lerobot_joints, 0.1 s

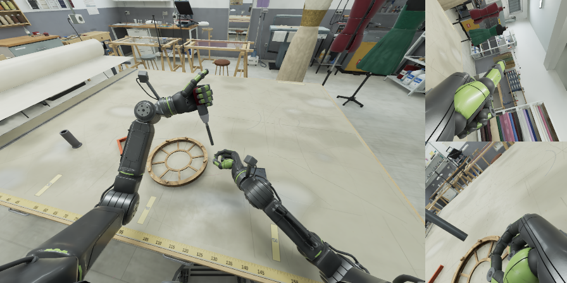R joints 9 24 -39 126 -5 -48 119, 459 -5 924, 41 88 -24, 88 -45 -15, 0, tips 18 41 105, 19 53 107, 7 45 62, -10 43 56, -22 42 51. L joints 42 11 -14 94 99 -57 62, 512 -5 1176, -36 -86 36, -89 44 16, 0, tips 65 -95 79, 22 -35 68, 5 -33 68, -11 -32 68, -29 -45 76. Torso joints 394. Base. Head 0 45. Camera 104 0 1365, 70 0 -71, 0 -100 0
{"right_j1.pos": 9.4, "right_j2.pos": 24.2, "right_j3.pos": -38.9, "right_j4.pos": 125.9, "right_j5.pos": -4.9, "right_j6.pos": -47.9, "right_j7.pos": 118.8, "right_grip.pos": 0, "right_thumb_x.pos": 17.9, "right_thumb_y.pos": 40.8, "right_thumb_z.pos": 105.3, "right_index_x.pos": 19.0, "right_index_y.pos": 53.3, "right_index_z.pos": 106.9, "right_middle_x.pos": 6.5, "right_middle_y.pos": 45.4, "right_middle_z.pos": 62.5, "right_ring_x.pos": -9.8, "right_ring_y.pos": 43.2, "right_ring_z.pos": 55.9, "right_little_x.pos": -22.2, "right_little_y.pos": 42.0, "right_little_z.pos": 51.1, "left_j1.pos": 41.7, "left_j2.pos": 11.1, "left_j3.pos": -14.4, "left_j4.pos": 93.9, "left_j5.pos": 98.7, "left_j6.pos": -57.3, "left_j7.pos": 62.5, "left_grip.pos": 0, "left_thumb_x.pos": 65.2, "left_thumb_y.pos": -95.3, "left_thumb_z.pos": 79.4, "left_index_x.pos": 22.2, "left_index_y.pos": -34.7, "left_index_z.pos": 67.9, "left_middle_x.pos": 5.0, "left_middle_y.pos": -32.9, "left_middle_z.pos": 68.4, "left_ring_x.pos": -11.1, "left_ring_y.pos": -32.4, "left_ring_z.pos": 68.5, "left_little_x.pos": -28.7, "left_little_y.pos": -45.3, "left_little_z.pos": 75.9, "t1.pos": 394.1, "forward.pos": 0.0, "left.pos": 0.0, "turn_left.pos": 0.0, "pan.pos": 0.0, "tilt.pos": 45.1}

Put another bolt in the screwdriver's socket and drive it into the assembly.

{"right_j1.pos": 12.2, "right_j2.pos": 18.5, "right_j3.pos": -40.8, "right_j4.pos": 127.3, "right_j5.pos": -13.5, "right_j6.pos": -57.5, "right_j7.pos": 117.8, "right_grip.pos": 0, "right_thumb_x.pos": 17.7, "right_thumb_y.pos": 45.8, "right_thumb_z.pos": 102.4, "right_index_x.pos": 19.6, "right_index_y.pos": 47.8, "right_index_z.pos": 104.0, "right_middle_x.pos": 6.5, "right_middle_y.pos": 45.5, "right_middle_z.pos": 62.4, "right_ring_x.pos": -9.9, "right_ring_y.pos": 43.3, "right_ring_z.pos": 55.5, "right_little_x.pos": -21.9, "right_little_y.pos": 42.1, "right_little_z.pos": 51.2, "left_j1.pos": 41.9, "left_j2.pos": 11.3, "left_j3.pos": -14.5, "left_j4.pos": 93.9, "left_j5.pos": 98.6, "left_j6.pos": -57.3, "left_j7.pos": 62.7, "left_grip.pos": 0, "left_thumb_x.pos": 64.2, "left_thumb_y.pos": -96.2, "left_thumb_z.pos": 79.2, "left_index_x.pos": 22.1, "left_index_y.pos": -37.2, "left_index_z.pos": 62.6, "left_middle_x.pos": 4.8, "left_middle_y.pos": -37.2, "left_middle_z.pos": 62.8, "left_ring_x.pos": -11.1, "left_ring_y.pos": -35.9, "left_ring_z.pos": 63.7, "left_little_x.pos": -28.8, "left_little_y.pos": -45.0, "left_little_z.pos": 74.0, "t1.pos": 394.2, "forward.pos": 0.0, "left.pos": 0.0, "turn_left.pos": 0.0, "pan.pos": 0.1, "tilt.pos": 45.1}
